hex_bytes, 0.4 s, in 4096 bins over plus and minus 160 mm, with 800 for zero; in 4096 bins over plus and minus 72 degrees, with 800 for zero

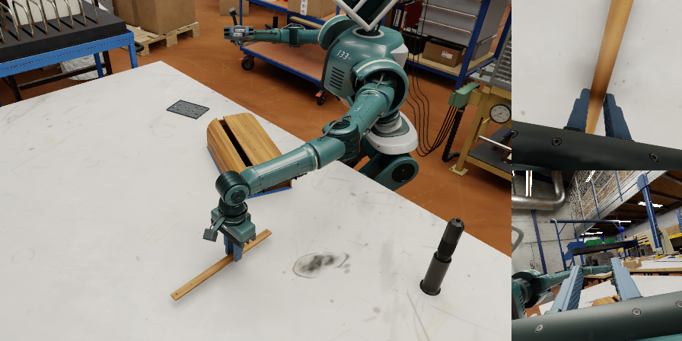R -51 498 1492, 7 -41 -91, -100 0 -7, 40. L -44 793 711, 0 100 0, -69 0 72, 21. Base. Camera 1586, 1 60 80, 100 -1 0

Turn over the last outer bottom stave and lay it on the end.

800800800800800800A286949734997B47BA7C0D27800800800
